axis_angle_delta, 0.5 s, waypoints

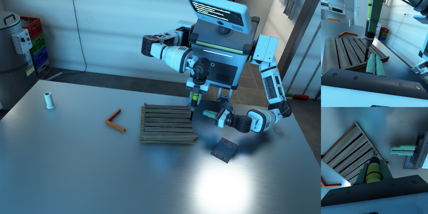R 465 -35 181, 0 0 -100, 0 100 0, 32. L 452 37 114, -20 -97 -15, -98 20 0, 2. Base. Camera 1493 109 937, -74 -24 -63, -36 93 7

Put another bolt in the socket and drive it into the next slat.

right position: 0.0 0.0 0.1; rotation: 1.00 0.01 -0.03 0.2; gripper: 1.5
left position: 0.1 0.0 0.0; gripper: 0.3
base: 0.0 0.0 0.0
